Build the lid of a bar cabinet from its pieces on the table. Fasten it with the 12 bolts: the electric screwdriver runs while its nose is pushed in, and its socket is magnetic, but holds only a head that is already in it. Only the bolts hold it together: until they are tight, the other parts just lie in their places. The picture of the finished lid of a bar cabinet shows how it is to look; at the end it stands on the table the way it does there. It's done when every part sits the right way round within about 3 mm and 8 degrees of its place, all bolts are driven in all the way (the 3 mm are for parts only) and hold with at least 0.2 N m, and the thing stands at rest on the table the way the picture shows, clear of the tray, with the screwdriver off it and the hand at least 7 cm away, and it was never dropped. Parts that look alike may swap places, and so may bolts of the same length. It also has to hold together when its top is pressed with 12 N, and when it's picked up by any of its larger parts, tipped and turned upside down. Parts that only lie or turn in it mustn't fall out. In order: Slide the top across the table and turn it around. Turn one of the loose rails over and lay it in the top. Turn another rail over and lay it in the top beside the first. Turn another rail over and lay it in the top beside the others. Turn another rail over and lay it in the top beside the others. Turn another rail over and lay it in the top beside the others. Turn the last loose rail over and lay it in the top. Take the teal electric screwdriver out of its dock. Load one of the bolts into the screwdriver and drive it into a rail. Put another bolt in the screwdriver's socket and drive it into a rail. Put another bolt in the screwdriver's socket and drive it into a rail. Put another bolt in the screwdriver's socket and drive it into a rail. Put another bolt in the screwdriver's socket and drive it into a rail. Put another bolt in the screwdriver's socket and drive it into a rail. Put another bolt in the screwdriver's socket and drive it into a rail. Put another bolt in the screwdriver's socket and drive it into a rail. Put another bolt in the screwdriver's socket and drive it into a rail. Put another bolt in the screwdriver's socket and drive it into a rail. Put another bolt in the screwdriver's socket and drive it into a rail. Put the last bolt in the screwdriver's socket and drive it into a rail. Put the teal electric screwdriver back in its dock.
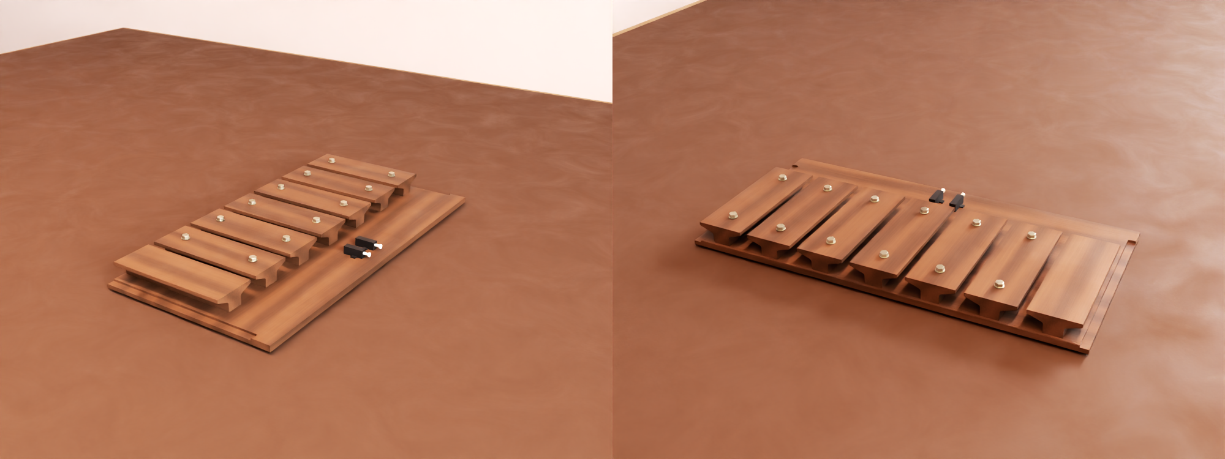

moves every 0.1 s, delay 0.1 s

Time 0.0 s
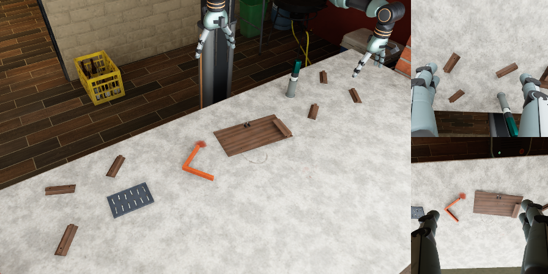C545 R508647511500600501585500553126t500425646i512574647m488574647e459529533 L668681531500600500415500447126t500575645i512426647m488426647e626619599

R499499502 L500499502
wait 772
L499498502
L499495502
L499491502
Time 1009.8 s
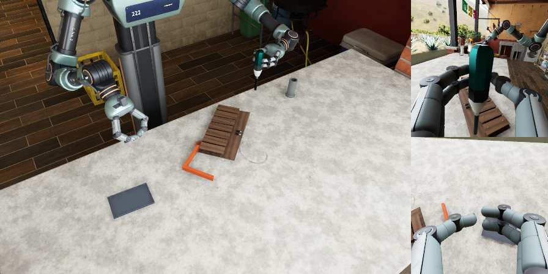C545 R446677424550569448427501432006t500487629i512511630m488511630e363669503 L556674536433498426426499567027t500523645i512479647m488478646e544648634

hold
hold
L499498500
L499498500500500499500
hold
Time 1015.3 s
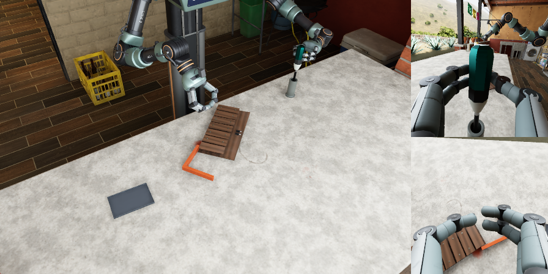C545 R503677461550569448428501431006t500487629i512511630m488511630e419669539 L607689567434497425425499566027t500523645i512479647m488478646e592660662

L499525501
L499518500
L499511499
L499505500
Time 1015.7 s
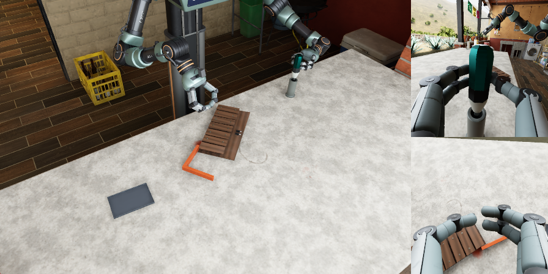C545 R503677461550569448428501431006t500487629i512511630m488511630e419669539 L607699567434497425425499566027t500523645i512479647m488479646e589665654

hold
L499499501
hold
hold
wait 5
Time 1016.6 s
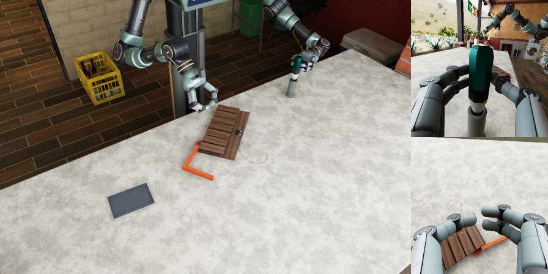C545 R503677461550569448428501431006t500487629i512511630m488511630e419669539 L607700567434498425425499566027t500523645i512479647m488479646e589665654

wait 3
L499499501
L499500501
L499502500
L499502500
L499503500
L499503501
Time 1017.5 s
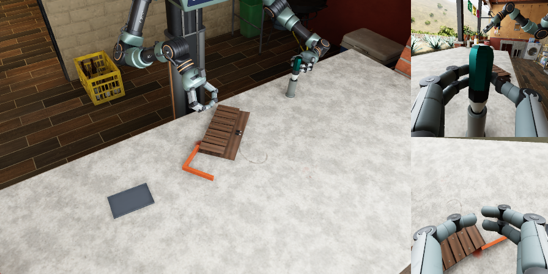C545 R503677461550569448428501431006t500487629i512511630m488511630e419669539 L607701567434498425425499566027t500523645i512479647m488479646e589665653

L498503501
L499503501
L499503501m500522491
L499502501
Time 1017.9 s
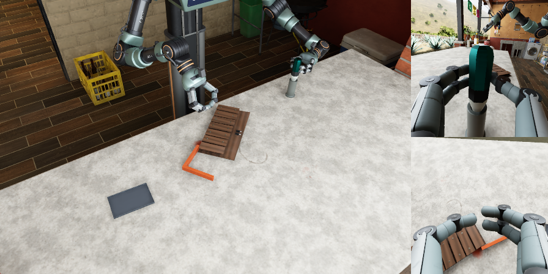C545 R503677461550569448428501431006t500487629i512511630m488511630e419669539 L607703567434497425425499566027t500523645i512479647m488479646e589666651

L499500501501500500500
hold
hold
hold
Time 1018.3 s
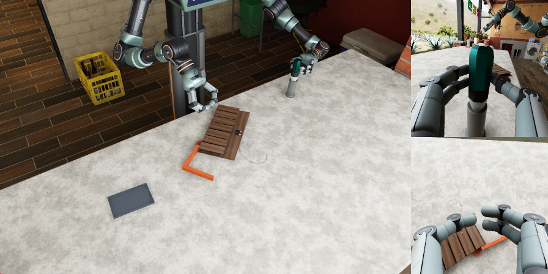C545 R503677461550569448428501431006t500487629i512511630m488511630e419669539 L607704567434498425425499566027t500523645i512479647m488478646e589666651

L499499501
hold
L499500501t500484494i500514495m500514495
Lt500497499i500503499m500503499
Lt500501500i500499500m500499500
Lt500502500i500498500m500498500
Lt500503500i500497500m500497500
Lt500506500i500493500m500494500
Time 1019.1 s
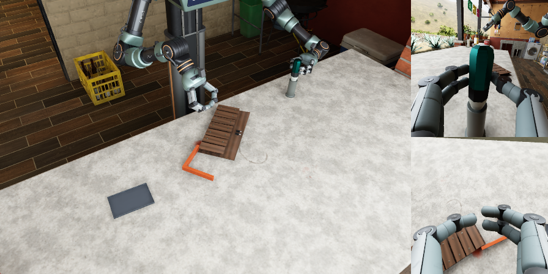C545 R503677461550569448428501431006t500487629i512511630m488511630e419669539 L607704567434498425425499566032t500525645i512477647m488476646e589666651

Lt500515500i500484500m500486500
Lt500520500i500479500m500480500
Lt500516500i500484500
Lm500490500
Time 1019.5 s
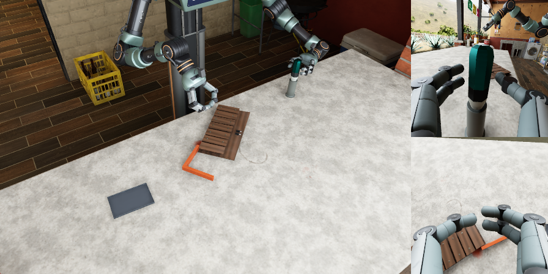C545 R503677461550569448428501431006t500487629i512511630m488511630e419669539 L607704567434498425425499566063t500541645i512460647m488461647e589666651

Lt500503500
hold
L500499502
L502499504
L505499507
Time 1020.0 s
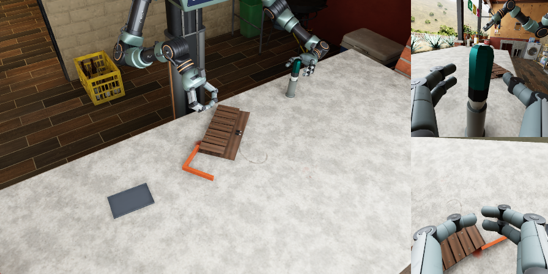C545 R503677461550569448428501431006t500487629i512511630m488511630e419669539 L607704568434498425425499566074t500546645i512455647m488455647e589666651

L510499512
L514499517
L518500521
L519499522
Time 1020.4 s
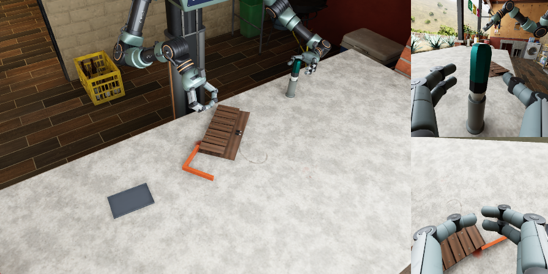C545 R503677461550569448428501431006t500487629i512511630m488511630e419669539 L612704573434498425425499566074t500547645i512455647m488455647e592664651

L517499521
L513498518
L509499513
L504500507
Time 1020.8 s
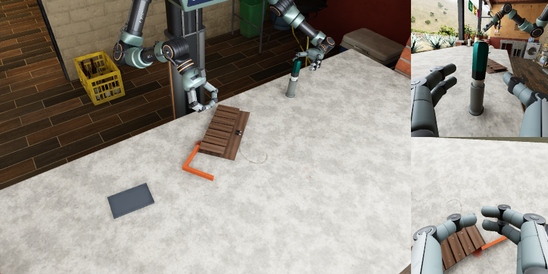C545 R503677461550569448428501431006t500487629i512511630m488511630e419669539 L618704580434498425425499566074t500547645i512455647m488455647e596662650

L501499503
hold
hold
hold
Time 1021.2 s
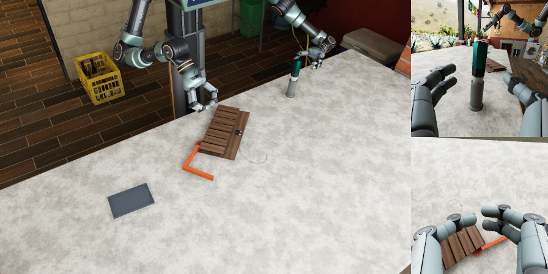C545 R503677461550569448428501431006t500487629i512511630m488511630e419669539 L620704582434498425425499566074t500547645i512455647m488455647e597661649

hold
hold
hold
hold
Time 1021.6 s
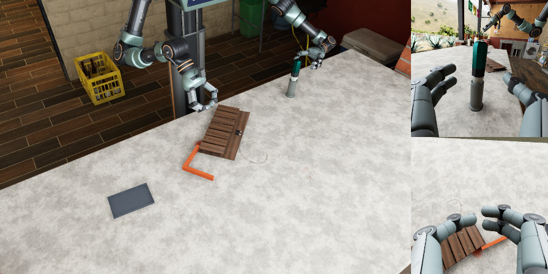C545 R503677461550569448428501431006t500487629i512511630m488511630e419669539 L620704582434498425425499566074t500547645i512455647m488455647e597661649

hold
hold
hold
hold
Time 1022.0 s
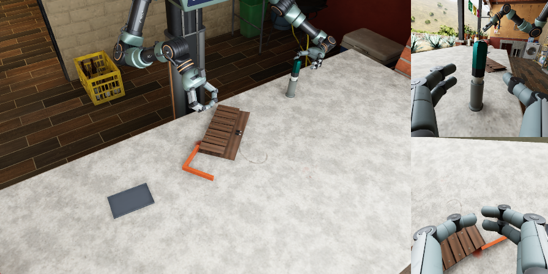C545 R503677461550569448428501431006t500487629i512511630m488511630e419669539 L620704582434498425425499566074t500547645i512455647m488455647e597661649

done
